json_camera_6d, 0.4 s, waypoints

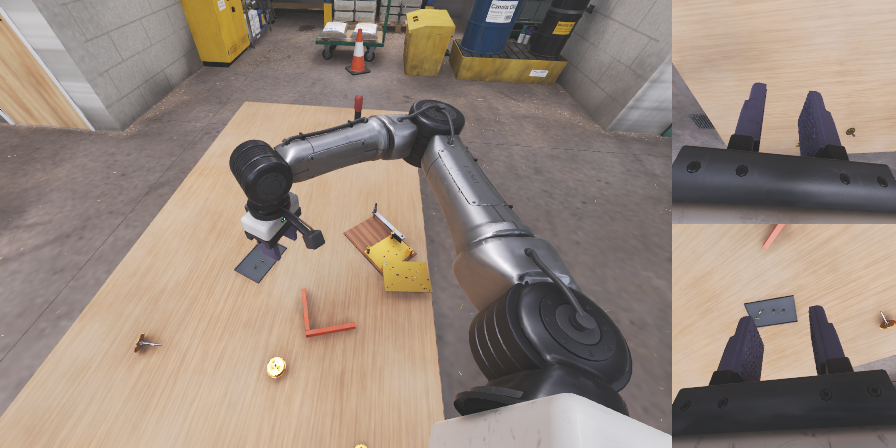R -111 36 519, -1 64 77, -48 67 -57, 44. L -371 421 221, 0 65 76, 40 -70 59, 32. Base. Head -65 50. Camera 721, 0 -64 -76
{"right": {"position": [-0.111, 0.036, 0.519], "rotation": [0.876, 0.373, -0.306, -0.482, 0.669, -0.566], "gripper": 0.044}, "left": {"position": [-0.371, 0.421, 0.221], "rotation": [-0.916, -0.307, 0.258, 0.402, -0.699, 0.592], "gripper": 0.032}, "base": [0.000, 0.000, 0.000], "head": [-1.126, 0.871]}

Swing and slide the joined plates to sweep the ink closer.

{"right": {"position": [-0.005, 0.015, 0.616], "rotation": [0.789, 0.472, -0.394, -0.615, 0.603, -0.508], "gripper": 0.044}, "left": {"position": [-0.371, 0.421, 0.221], "rotation": [-0.916, -0.307, 0.259, 0.401, -0.698, 0.592], "gripper": 0.032}, "base": [0.000, 0.000, 0.000], "head": [-1.125, 0.871]}
